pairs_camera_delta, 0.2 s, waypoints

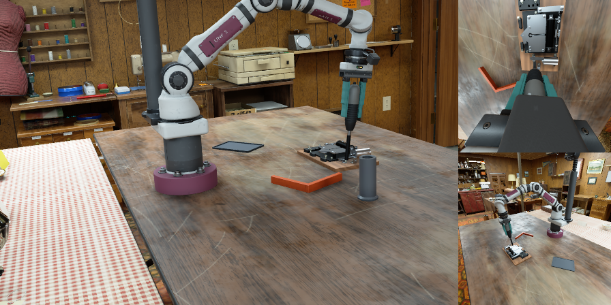R 340 -110 1535, -6 98 19, 97 2 23, 32. Camera 450, -7 -97 -25

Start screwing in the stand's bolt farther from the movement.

position x=+0 y=-4 z=-1 rotation rx=+0.0 ry=+0.1 rz=+0.0 grip=-32
